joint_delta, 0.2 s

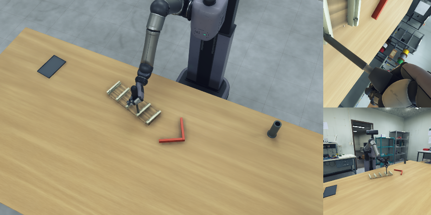R joints 130 0 2 97 -6 37 -76, 667 -156 138, 76 -51 -40, 55 84 -4, 0, tips 13 40 101, 20 39 104, 4 32 98, -9 33 66. Torso joints 683. Base. Camera 1404 405 1552, -47 -24 -85, -44 90 -1

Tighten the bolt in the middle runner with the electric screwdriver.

R503500496504497498497500t499518492i493481489m499496498r500501489 B500500500
